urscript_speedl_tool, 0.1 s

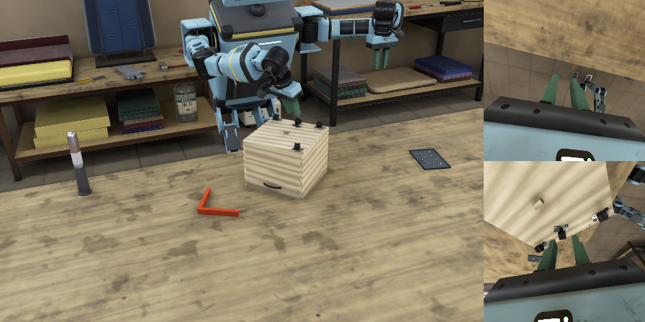R 147 630 1524, 30 92 24, -62 0 78, 29. L 513 579 1829, -1 100 0, -95 -1 -31, 24. Base. Camera 1622, -2 47 88, 100 5 0

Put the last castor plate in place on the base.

speedl(in_tool([0.000, -0.015, 0.032, 0.00, 0.00, 0.00]), a=5) # right
rq_move(187) # right
speedl(in_tool([0.000, 0.000, 0.000, 0.00, 0.00, 0.00]), a=5) # left
rq_move(199) # left
set_base([0.000, 0.000, 0.00])
